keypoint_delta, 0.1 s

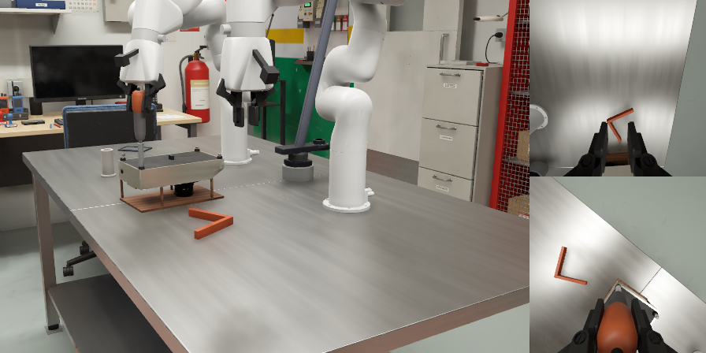R -313 157 1432, -10 95 -29, -94 1 35, 34. L -37 148 1153, 0 100 0, -87 0 -50, 25. Camera 439, 0 23 97, 100 0 0

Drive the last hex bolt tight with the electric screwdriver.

R499509500468501514532500491 L500500500500500500500500500
